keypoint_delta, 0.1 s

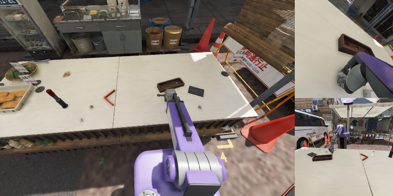R 170 874 618, -2 100 -8, 16 9 98, 4, tips 15 31 121, 15 64 122, 6 35 84, -8 30 75, -18 32 66. Base. Head -5 54. Camera 1653, 0 81 59, 100 0 0

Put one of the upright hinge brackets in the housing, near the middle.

R500499500500500495501501504t500499500i500502500m500501502r499502502l500501504
